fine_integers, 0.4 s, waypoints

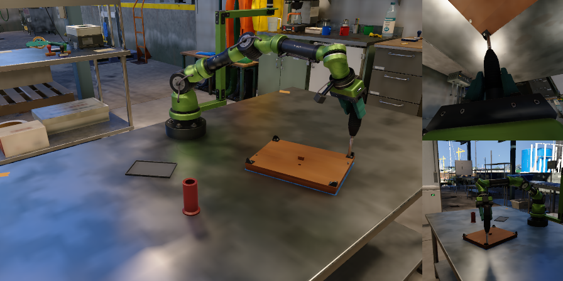R 582 246 185, 10 55 -83, -99 17 -1, 37. Camera 1079 -730 534, -71 57 -40, 63 78 -2
58191,24601,18499,-17076,20134,5098,3737

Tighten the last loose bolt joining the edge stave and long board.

58185,24604,18741,-17080,20143,5066,2793
